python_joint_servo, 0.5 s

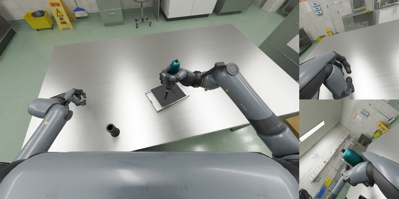R joints 3 50 -11 128 136 -55 23, 371 -41 297, -63 77 10, 78 63 0, 0, tips 38 59 105, 24 37 69, 6 36 69, -12 33 63. L joints -30 42 2 126 28 -48 51, 443 373 47, 19 -34 -92, -90 -43 -3, 1, tips 17 -34 108, 25 -58 109, 6 -44 75, -13 -40 67. Torso joints 634. Base. Head 0 60. Camera 117 0 612, 50 0 -87, 0 -100 0
right.servo_j([0.055, 0.876, -0.189, 2.226, 2.374, -0.959, 0.398])
right.gripper.move(0.000)
right.move_thumb(0.038, 0.059, 0.105)
right.move_index(0.024, 0.037, 0.069)
right.move_middle(0.006, 0.036, 0.069)
right.move_ring(-0.012, 0.033, 0.063)
left.servo_j([-0.523, 0.731, 0.039, 2.206, 0.482, -0.832, 0.890])
left.gripper.move(0.001)
left.move_thumb(0.017, -0.034, 0.108)
left.move_index(0.025, -0.058, 0.109)
left.move_middle(0.006, -0.044, 0.075)
left.move_ring(-0.013, -0.040, 0.067)
torso.move(0.634)
base.move(0.000, 0.000, 0.000)
head.move(-0.002, 1.046)

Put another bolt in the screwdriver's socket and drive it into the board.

right.servo_j([0.090, 0.901, -0.185, 2.261, 2.359, -0.952, 0.436])
right.move_thumb(0.037, 0.061, 0.104)
right.move_index(0.025, 0.046, 0.056)
right.move_middle(0.006, 0.043, 0.058)
right.move_ring(-0.013, 0.042, 0.054)
left.servo_j([-0.476, 0.752, 0.194, 2.052, 0.451, -0.978, 0.985])
left.move_thumb(0.018, -0.034, 0.108)
left.move_ring(-0.013, -0.040, 0.066)
head.move(-0.004, 1.046)
